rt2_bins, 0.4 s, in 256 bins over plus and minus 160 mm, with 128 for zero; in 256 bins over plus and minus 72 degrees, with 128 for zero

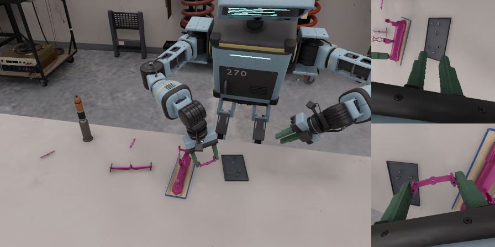R 592 -90 133, -5 26 -96, 48 -84 -25, 66. L 466 163 189, -13 -71 -70, -13 71 -69, 20. Base. Camera 1338 32 861, -77 -21 -60, -26 97 0

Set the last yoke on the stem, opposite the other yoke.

0 162 73 118 109 126 95 125 128 128 128 128 128 128 208 128 128 128
